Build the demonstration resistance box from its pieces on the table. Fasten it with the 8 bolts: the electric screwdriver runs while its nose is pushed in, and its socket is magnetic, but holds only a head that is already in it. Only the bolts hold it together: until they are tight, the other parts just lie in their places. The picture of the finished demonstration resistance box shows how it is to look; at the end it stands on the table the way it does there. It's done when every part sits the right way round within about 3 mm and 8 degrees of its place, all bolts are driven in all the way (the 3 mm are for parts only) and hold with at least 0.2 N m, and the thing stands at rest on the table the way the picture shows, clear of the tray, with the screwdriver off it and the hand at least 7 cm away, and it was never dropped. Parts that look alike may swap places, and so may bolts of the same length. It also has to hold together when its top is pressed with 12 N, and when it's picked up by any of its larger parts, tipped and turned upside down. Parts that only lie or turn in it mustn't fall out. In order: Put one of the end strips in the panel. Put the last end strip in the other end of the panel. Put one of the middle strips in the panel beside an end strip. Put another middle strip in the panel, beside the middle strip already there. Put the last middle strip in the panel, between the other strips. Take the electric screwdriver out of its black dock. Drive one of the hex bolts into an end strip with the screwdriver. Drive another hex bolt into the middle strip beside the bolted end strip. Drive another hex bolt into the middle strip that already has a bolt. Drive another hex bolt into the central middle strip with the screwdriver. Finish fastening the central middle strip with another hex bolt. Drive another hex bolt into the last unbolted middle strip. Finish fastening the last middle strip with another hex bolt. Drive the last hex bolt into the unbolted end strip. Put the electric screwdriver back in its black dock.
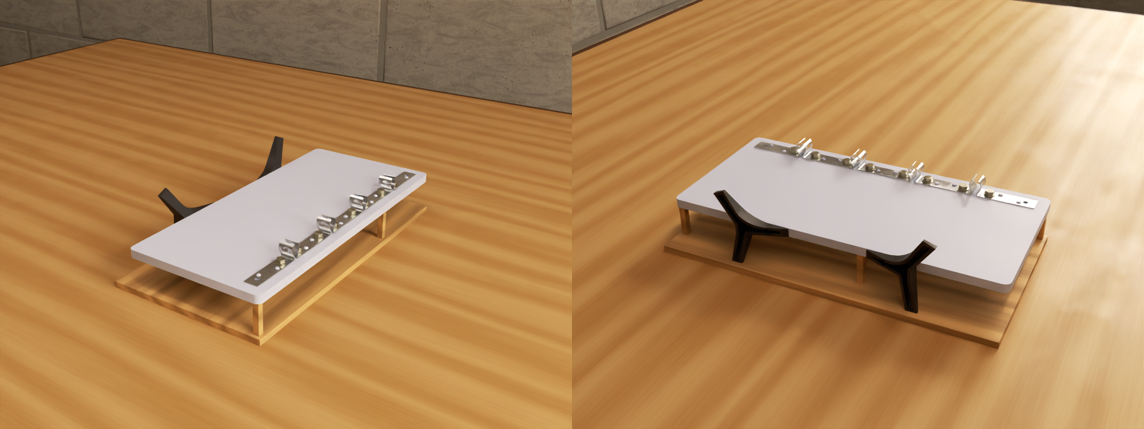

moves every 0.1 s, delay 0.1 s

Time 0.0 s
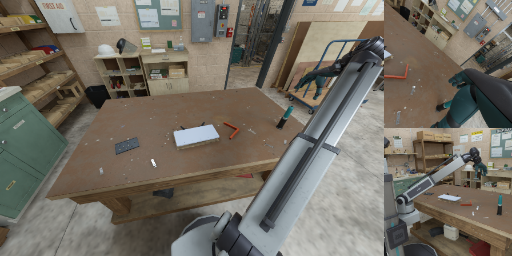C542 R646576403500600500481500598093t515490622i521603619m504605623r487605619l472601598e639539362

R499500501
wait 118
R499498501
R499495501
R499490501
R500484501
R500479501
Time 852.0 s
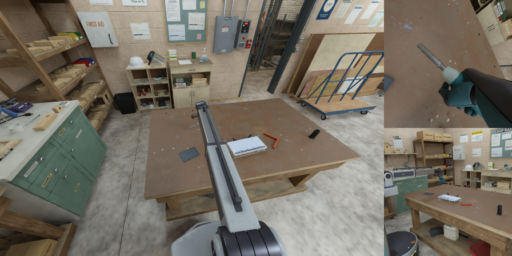C542 R524684451549577459479556580000t536565601i520532574m505528574r492526568l480528568e513628427

R486503494492477487500
R486505494492477487500i501499495
R486508495491477487500
R485511496490478487500i500499494
R484516496490478487500r499500493
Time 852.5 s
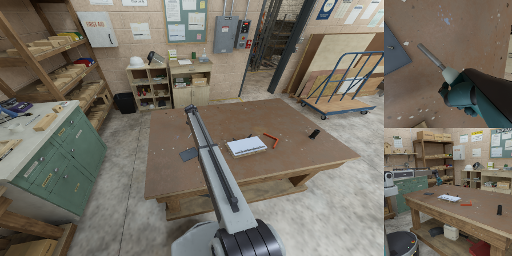C542 R517688449581554476466575556000t536565601i519532573m505528574r492526568l480528568e496635424

R484520496490479487500
R486523497491481488500
R488525498492485490500
R492524499495490494500
R495520500497495497500
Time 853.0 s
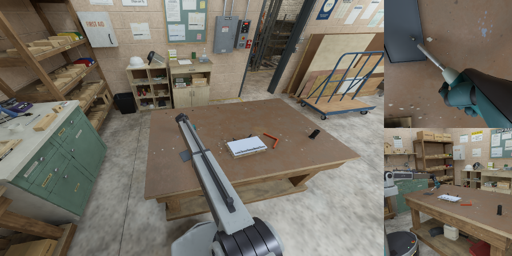C542 R511699449593536494468588536000t536565601i519532573m505528574r491526568l480528568e482651421

R499513500i501498495
R500506500r500500493
hold
R501501500
R501500500
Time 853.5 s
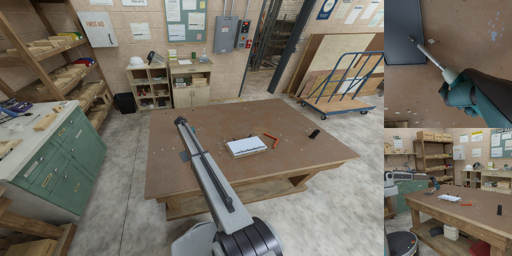C542 R511703448594535495469588535000t536565601i519531574m505528574r491526568l480528568e481655422

R501499500500499501500
Rt498502500
R500499500500500501500
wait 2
Rr501500493
Ri500499495l502501485
Rt498503498
hold
Rt497503498
hold
Rr500500493
hold
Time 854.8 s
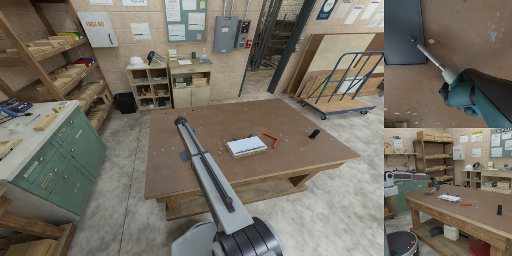C542 R511703448593536496468588535000t536565602i519532573m505528574r492526568l480527568e482655421

hold
Ri501499494r499500493
hold
hold
Rt499502498
Ri502499495
hold
hold
Rt498502500r500500493l503501485
hold
hold
hold
hold
Rl502500485
hold
Ri501499495r501500494
hold
hold
hold
hold
Ri500500494r500500493
hold
hold
hold
Ri501499495r499500493
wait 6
R501500500
R500501499r500500493
R500502497500499501500i501498495
R499504495
R498505493499499501500
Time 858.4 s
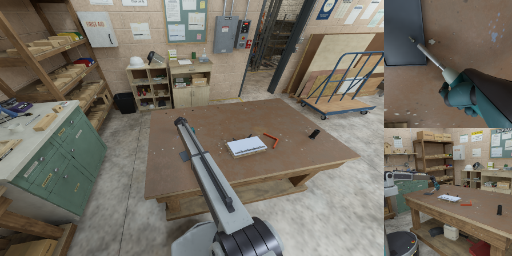C542 R510704447593536496468588535000t536565602i519531574m505528574r491526568l480527567e482656420

R497504493499499501500
R498501492
R499500492
R499499491
R499499490r501500493l503501485
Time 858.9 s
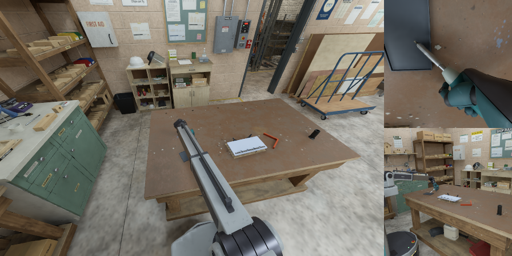C542 R509706443593536497467588534000t536565602i519531574m505528574r491526568l480527567e481657415

R499499489
R499499489
R499499490
R499499490
R499499489
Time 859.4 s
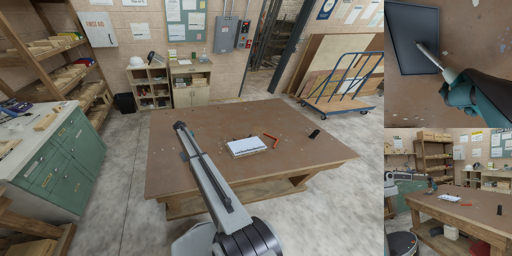C542 R508706437593536497467588534000t536565602i519531574m505528574r492526568l480528568e480657410

R499500488r500500493
R499500489l502500485
R499499489r499500493
R499499489
R499500489i502499495
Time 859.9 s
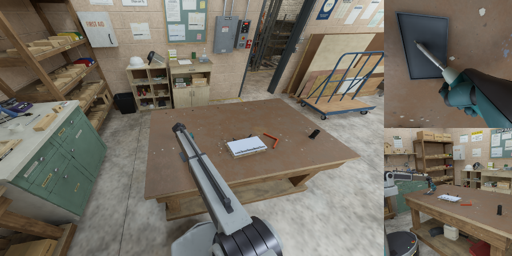C542 R508706431593536497467588534000t536565602i519531574m505528574r492526568l480527568e480656404

R499500489
R501499490500502500500
R504499491500505500500
R506500492499508501500t499502499
R508500492499510501500
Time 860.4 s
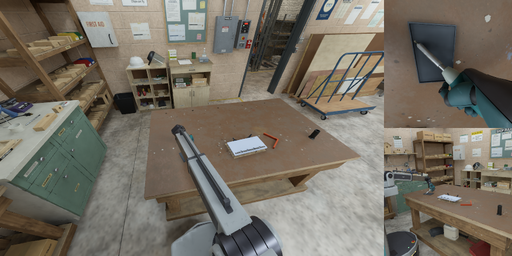C542 R508706426593536493469588535000t536565602i519531574m505528574r491526568l480527568e481657401

R510500492499511501500i501499494
R510500493499512501500
R509501493499512501500
R509501492498511501500
R509502492497511502500i500499495r500500494
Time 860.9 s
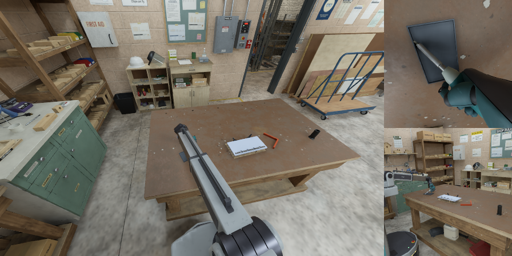C542 R513706421589536473476589540000t537565602i520531574m505528574r491526568l480527567e485657404

R507503492497511502500
R506504492497510503500
R505504492496509503500
R503505494495507504500t498502499
R500506497494505504500
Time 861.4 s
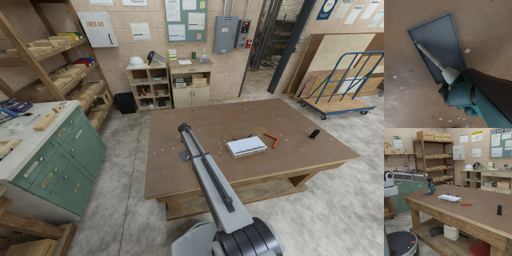C542 R516708415582537455480591537000t537565602i519531574m505528574r491526568l480527568e491659408

R498506499495502504500
R497506500496500504500r501500493
R496504500497499503500
R496502500498498502500
R497500499500499501500
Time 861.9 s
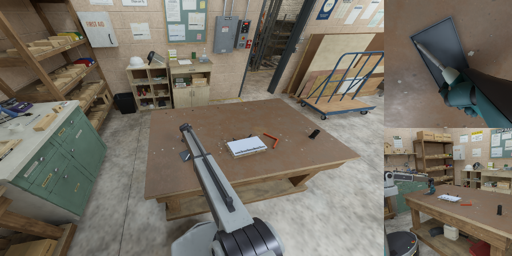C542 R514712415579537451476592530000t536565602i519531574m505528574r492526568l480527568e491661411

R498500498
R499500498500501501500t498502499
R499499498500502501500r500500494
R500499498501502500500
R501499498501502500500
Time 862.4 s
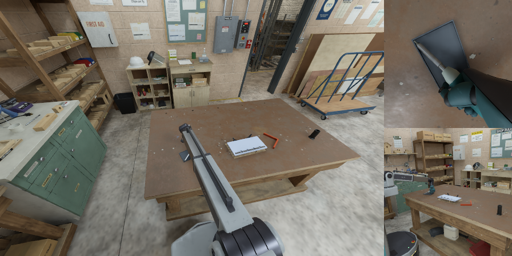C542 R513712413578537450476592531000t536565602i519531574m505528574r492526568l480528568e490661410

R501500497500502500500
R501500497r499500493
hold
Rt498502499
hold
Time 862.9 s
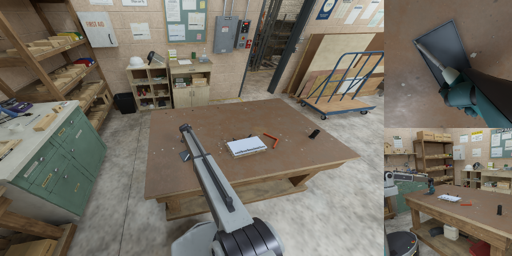C542 R513712412577537448476592531000t536565602i519531574m505528574r491526568l480527567e491661409

hold
hold
hold
Ri501499495r500501494
R499500499
hold
Rr501500493
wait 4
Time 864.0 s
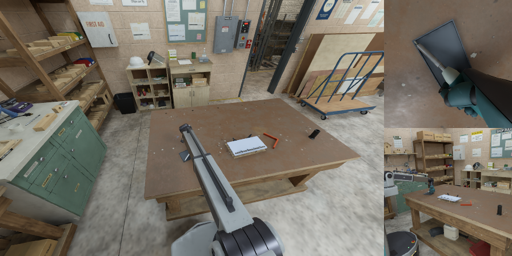C542 R513712412577537448476592531000t536565602i519531574m505528574r492526568l480527567e491661409

hold
hold
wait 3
Ri502499495r500500493
hold
hold
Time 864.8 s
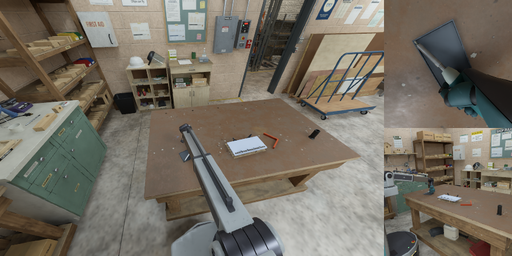C542 R513712412577537448476592531000t536565602i519531574m505528574r492526568l480527567e491661409

hold
hold
hold
Rt498502498
Ri501499494
